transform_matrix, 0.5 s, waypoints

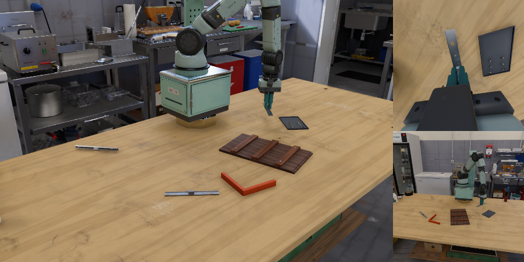R 232 234 85, -1 0 -100, 66 75 0, 7. Camera 1220 -1065 647, -69 60 -40, 66 75 0
matrix: -0.750 0.662 -0.006 0.232 0.662 0.750 0.003 0.234 0.006 -0.001 -1.000 0.085; gripper: 0.007

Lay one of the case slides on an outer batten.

matrix: -0.430 0.903 0.006 0.326 0.903 0.430 -0.005 0.068 -0.007 0.003 -1.000 0.085; gripper: 0.000
